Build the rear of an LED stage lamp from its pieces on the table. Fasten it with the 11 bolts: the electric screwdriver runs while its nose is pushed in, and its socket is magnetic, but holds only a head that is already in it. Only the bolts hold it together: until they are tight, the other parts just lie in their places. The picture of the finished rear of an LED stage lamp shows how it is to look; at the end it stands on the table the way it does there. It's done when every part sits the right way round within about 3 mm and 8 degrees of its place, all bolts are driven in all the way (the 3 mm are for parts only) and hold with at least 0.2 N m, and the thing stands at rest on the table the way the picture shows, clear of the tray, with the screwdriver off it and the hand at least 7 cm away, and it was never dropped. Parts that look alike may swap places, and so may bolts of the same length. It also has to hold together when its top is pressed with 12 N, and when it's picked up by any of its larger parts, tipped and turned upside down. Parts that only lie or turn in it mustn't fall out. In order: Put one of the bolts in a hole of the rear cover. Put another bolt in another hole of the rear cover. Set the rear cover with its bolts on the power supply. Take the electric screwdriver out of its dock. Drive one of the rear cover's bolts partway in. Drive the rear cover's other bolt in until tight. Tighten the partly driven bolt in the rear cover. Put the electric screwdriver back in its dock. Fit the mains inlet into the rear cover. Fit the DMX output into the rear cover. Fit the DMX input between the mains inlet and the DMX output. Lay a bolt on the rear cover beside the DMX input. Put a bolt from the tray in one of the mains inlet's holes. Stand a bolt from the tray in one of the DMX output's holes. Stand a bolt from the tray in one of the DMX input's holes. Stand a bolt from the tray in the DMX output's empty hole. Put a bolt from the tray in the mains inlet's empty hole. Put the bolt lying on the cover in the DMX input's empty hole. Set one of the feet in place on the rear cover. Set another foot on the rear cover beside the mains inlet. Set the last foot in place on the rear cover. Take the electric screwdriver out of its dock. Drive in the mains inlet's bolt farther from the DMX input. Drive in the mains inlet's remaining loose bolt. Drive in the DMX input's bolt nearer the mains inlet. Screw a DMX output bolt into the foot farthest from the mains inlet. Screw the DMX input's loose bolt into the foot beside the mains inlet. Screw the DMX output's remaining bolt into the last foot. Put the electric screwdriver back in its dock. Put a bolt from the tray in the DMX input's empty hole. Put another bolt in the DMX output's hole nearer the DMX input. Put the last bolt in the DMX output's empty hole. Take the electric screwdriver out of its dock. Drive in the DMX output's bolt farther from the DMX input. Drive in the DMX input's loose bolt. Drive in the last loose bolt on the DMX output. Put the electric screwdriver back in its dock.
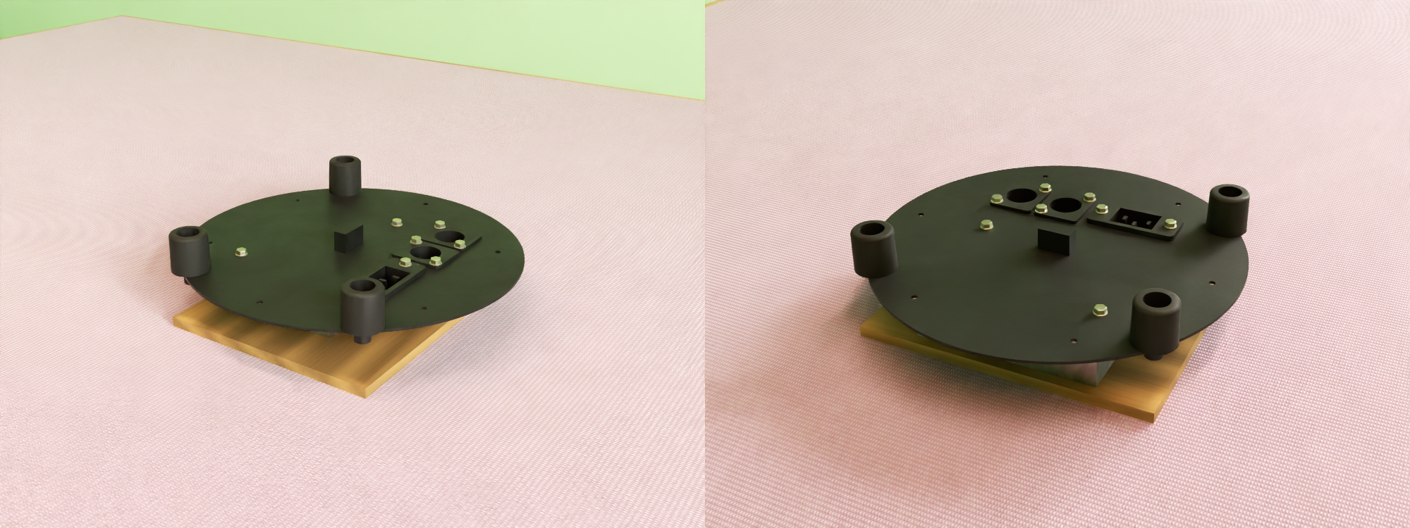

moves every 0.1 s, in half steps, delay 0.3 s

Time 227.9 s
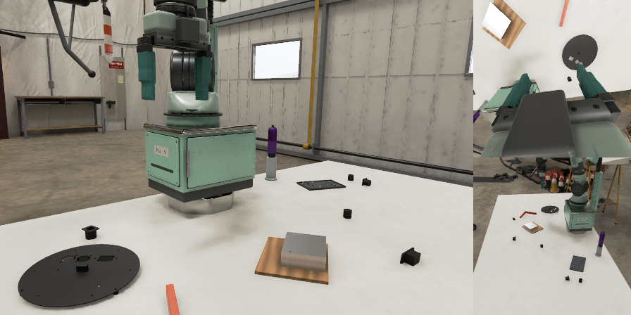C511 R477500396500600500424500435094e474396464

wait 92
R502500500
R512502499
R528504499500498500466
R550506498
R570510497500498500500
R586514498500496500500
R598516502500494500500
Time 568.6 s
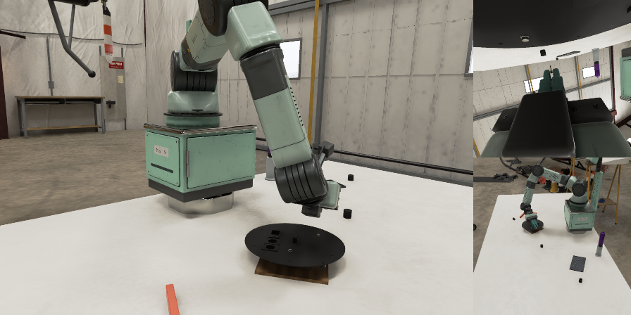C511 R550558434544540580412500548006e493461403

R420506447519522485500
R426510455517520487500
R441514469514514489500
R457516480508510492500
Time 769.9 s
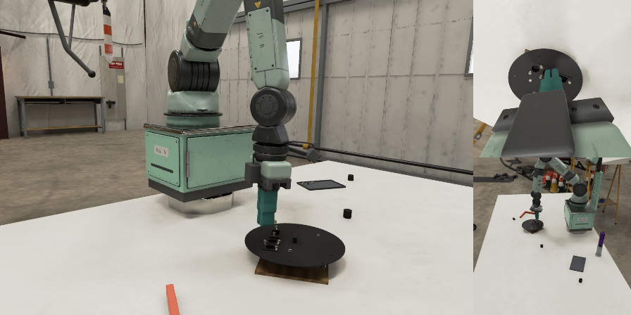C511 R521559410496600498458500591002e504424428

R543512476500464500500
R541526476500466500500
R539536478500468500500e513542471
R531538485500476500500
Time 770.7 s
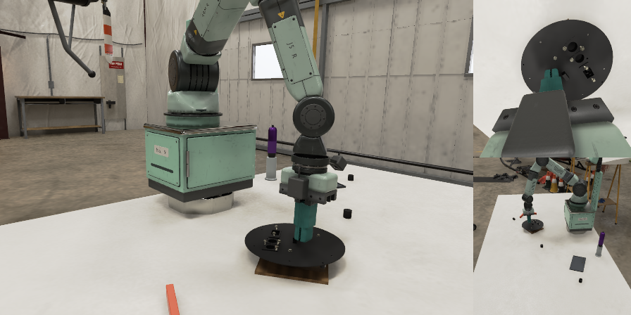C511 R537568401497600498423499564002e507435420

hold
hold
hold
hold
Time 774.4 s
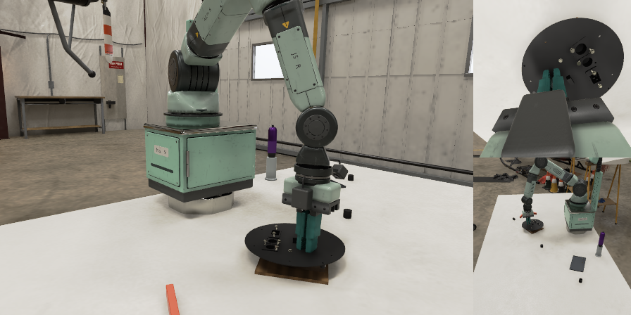C511 R537570401497600497423499563008e509437419

hold
hold
hold
hold
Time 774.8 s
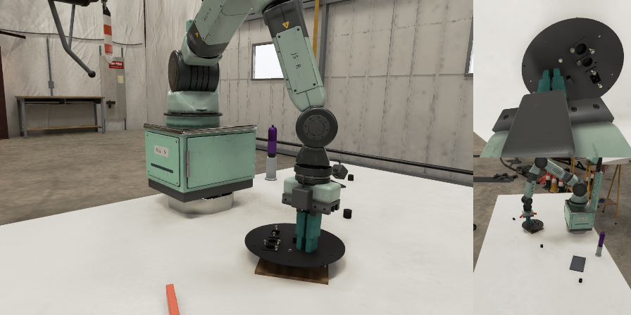C511 R537570401497600497423499563008e509437419

hold
hold
hold
hold
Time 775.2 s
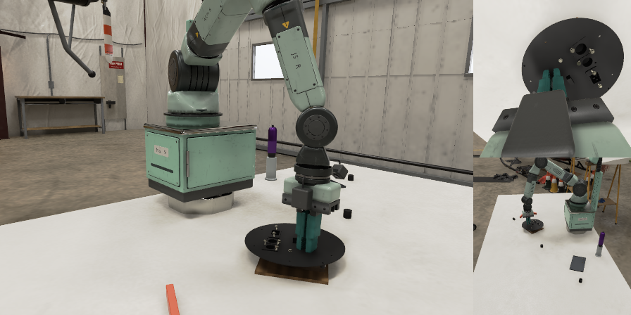C511 R537570401497600497423499563008e509437419

hold
hold
hold
hold
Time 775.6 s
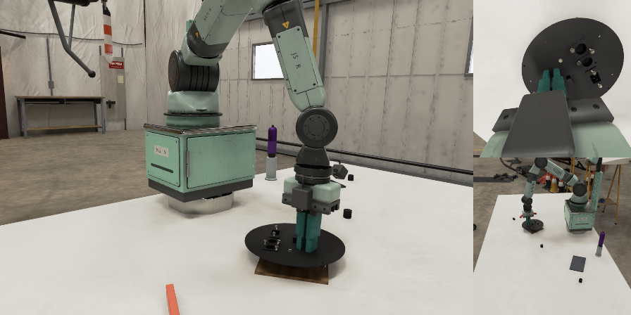C511 R537570401497600497423499563008e509437419

hold
hold
hold
hold
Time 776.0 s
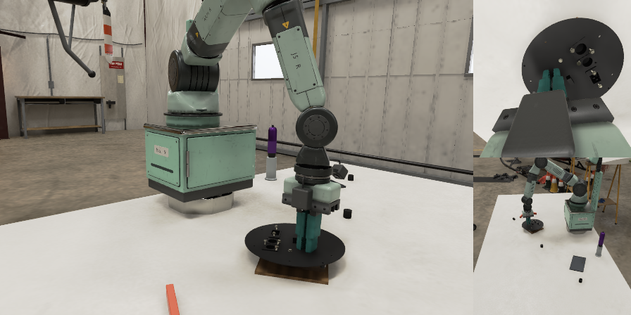C511 R537570401497600497423499563008e509437419

hold
hold
hold
hold
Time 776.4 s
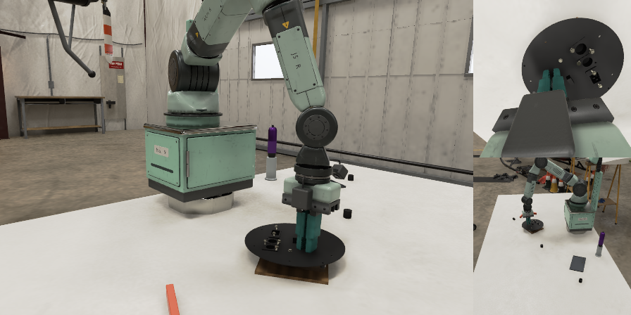C511 R537570401497600497423499563008e509437419

hold
hold
hold
R500496500
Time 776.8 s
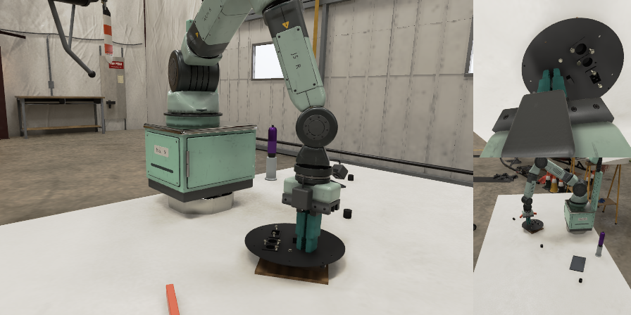C511 R537570401497600497423499563008e509437419

R500490500500498500514
R500484500500496502500
R500480500500492504500
R500480500500482506500
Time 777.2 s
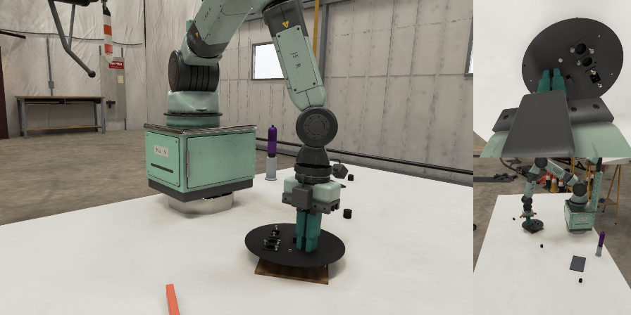C511 R537569401497600497422500563008e508436419

R500482500500474508500
R502488502502470510500
R502494502503466512500
R502498502503464512500
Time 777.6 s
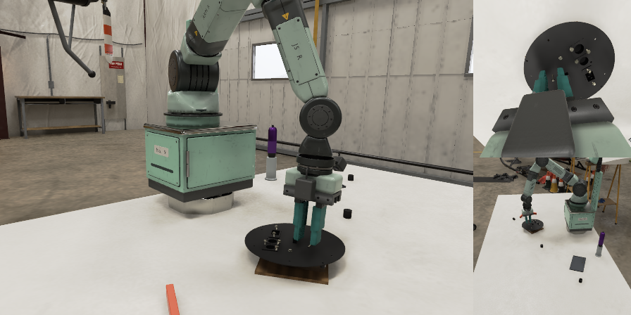C511 R537565401493600497415496553022e507434421

R502498502503464512500
R500498500503464512500
R500498500503464512500e504508496
R500498500503464512500
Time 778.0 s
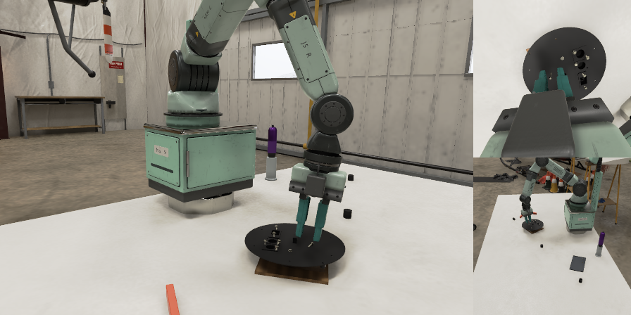C511 R538564402485599496405487529022e509435421

R500498500503464512500
R502498502505466512500
R502498502505466512500
R502498502505466512500
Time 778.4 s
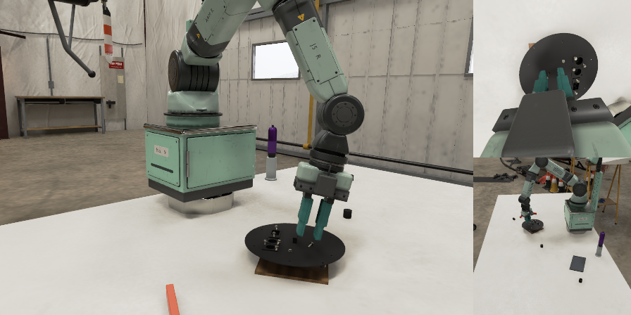C511 R538563401478597493402478503022e510437420

R500498502505468512500
R500498500505468512500
R500498500505470514500
R500498502505470514500
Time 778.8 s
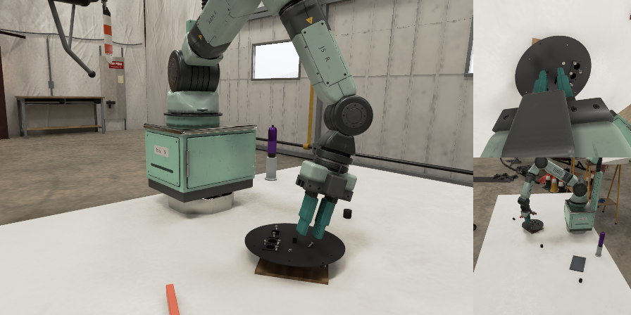C511 R538563402472595490407470477022e512438421

R502498502505470512500e508508500
R502498500505472512500
R500498500505472512500
R500498500505472512500
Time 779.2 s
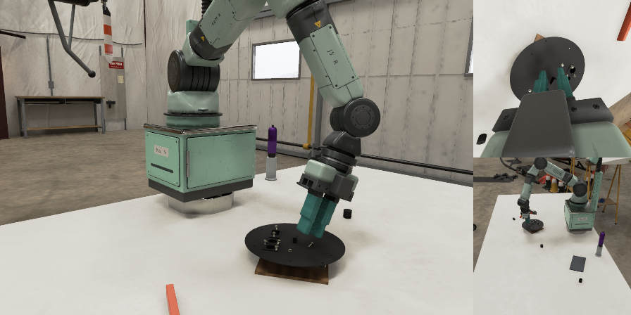C511 R538562402465593486418463456022e515440421

R500498502505472512500
R502498502505474512500
R502498500505474512500
R500498500505476512500
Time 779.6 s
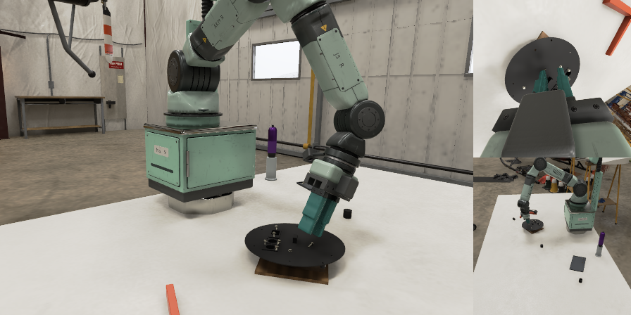C511 R538562402460590482433458439022e517441422

R500498502505476514500
R500498502505476514500
R500500502507476512500e506508500
R500500500507476512500
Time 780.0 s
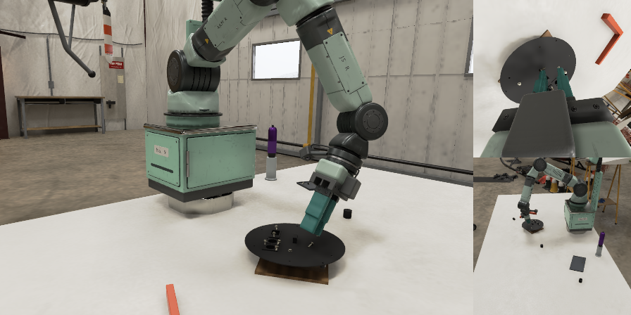C511 R539561402456587477450455426022e520442423

R502498500505476514500
R502498502505476514500
R500498502505476514500
R500498500505476514500
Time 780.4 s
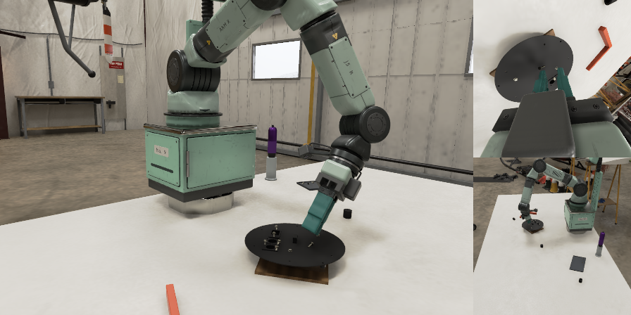C511 R539561403452583472468454417022e522444423

R500500502505476514500
R500500500505478514500
R500498500507476516500
R502498500507476516500e508508502
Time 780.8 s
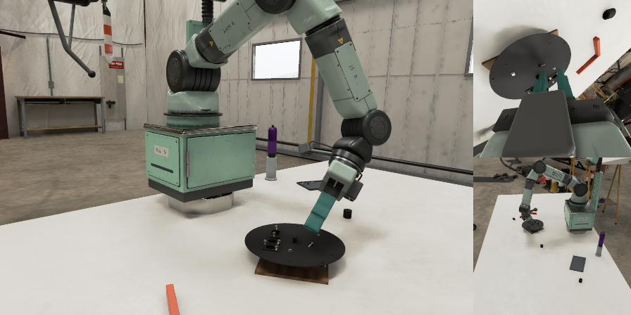C511 R539561403450580466489455411022e525445425

R500498502505476516500
R500498502505476516500
R500498500507474518500
R500498500507474518500
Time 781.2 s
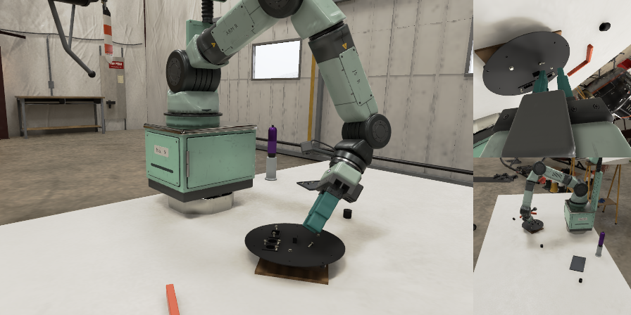C511 R539561403447575461509459409022e527447426

R502498502505474518500
R502498502505474520500
R502498502507474520500
R500498500507474522500
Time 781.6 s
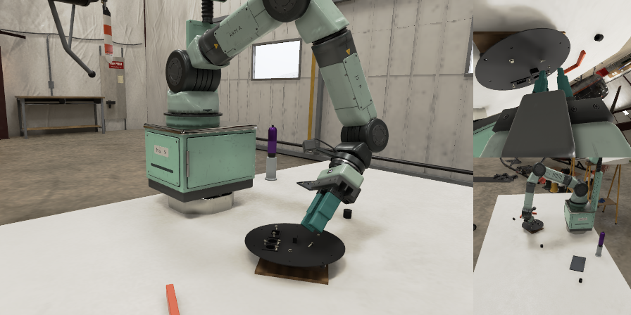C511 R539560403445569452535467412022e531448428

R500498502505474522500e512514505
R500498502505474524500
R500498502507474524500
R502500500507474524500
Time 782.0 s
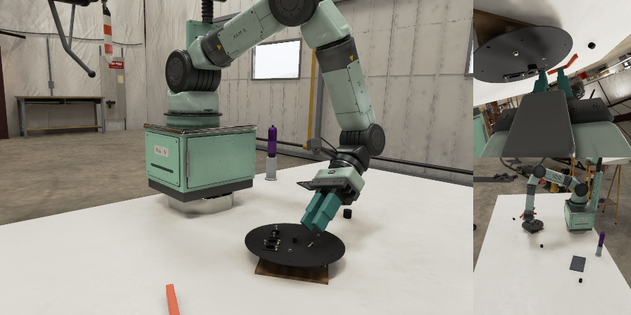C511 R539560403445563446553477419022e534450430

R502502502505474524500
R500504502505476522500
R500506502503482516500
R500508500502488510500
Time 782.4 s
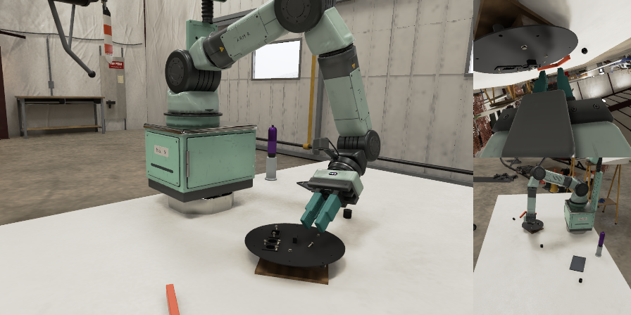C511 R540560404445556438571492430022e537453432

R500510500
R500508500500498502500
hold
hold
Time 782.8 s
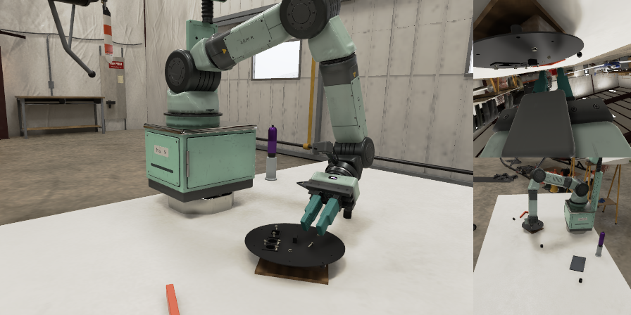C511 R540561404447553434578500437022e539455433

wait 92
R500500500500500500488
hold
R500504500
R500508500
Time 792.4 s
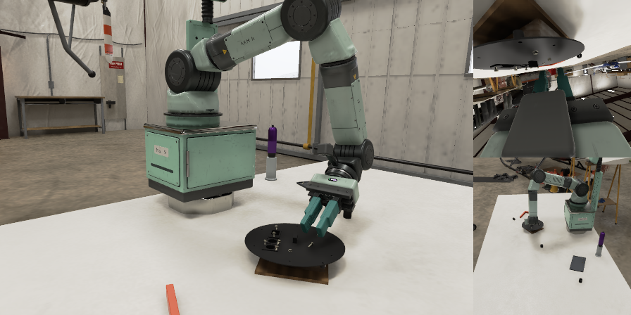C511 R540562404447553433578500438022e540456433

R500510500
R500510500
R500510500
R498510500
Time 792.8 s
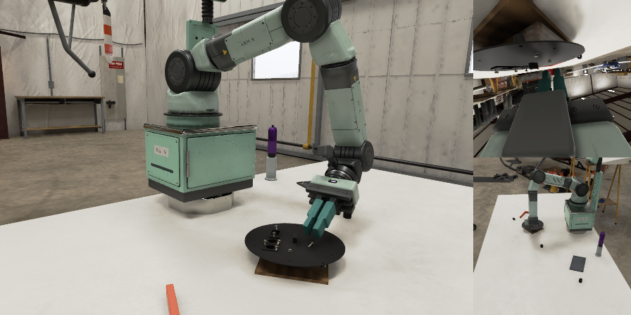C511 R540563404447553433578500438010e540457433

R498510500500498500500
R500510500
R500508500
R500506500
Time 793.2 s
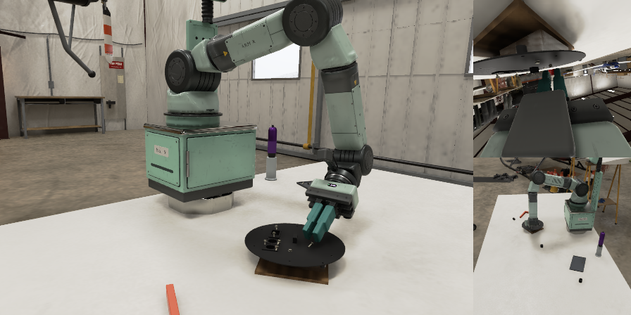C511 R540565404447553433579500438010e541459433

R500506500
hold
R500504500
R500504500
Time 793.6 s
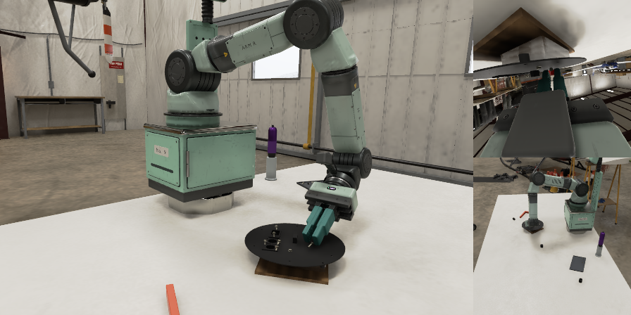C511 R540567404448553433579500438010e541460433

hold
R500500500
hold
hold
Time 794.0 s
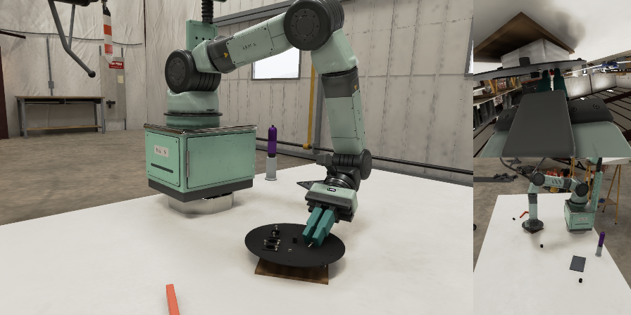C511 R540567404448552433579500438010e541461433

hold
hold
hold
hold
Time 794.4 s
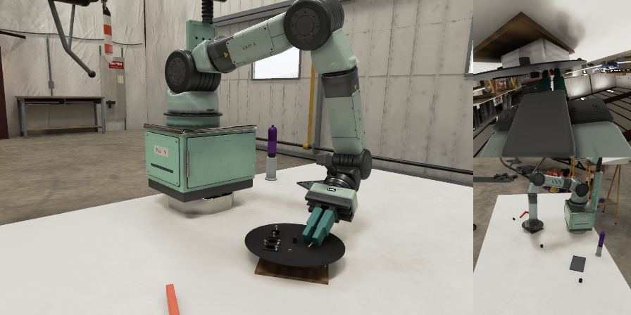C511 R540567404448552433579500438010e541460433

R500500500500500500490
hold
hold
hold
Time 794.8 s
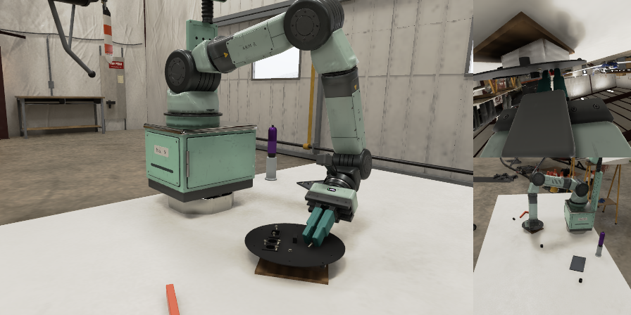C511 R540567404448553433579500438010e541460433

hold
hold
hold
hold
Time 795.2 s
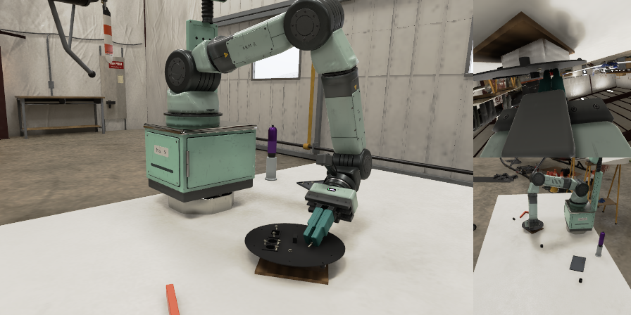C511 R540567404448553433579500438006e541460433

hold
hold
hold
hold
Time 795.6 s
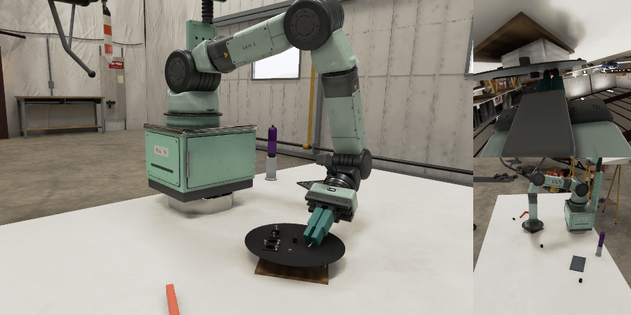C511 R540567404448553433579500438006e541460433

hold
hold
hold
hold
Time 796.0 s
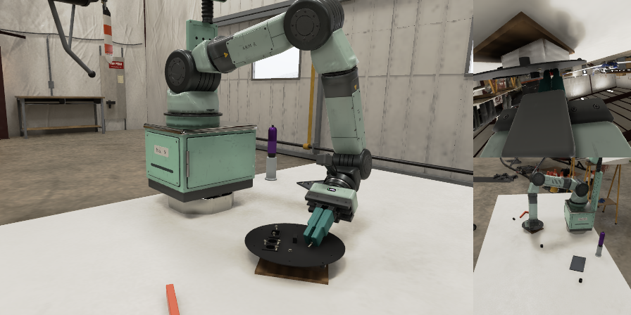C511 R540567404448553433579500438006e541460433

hold
hold
hold
hold
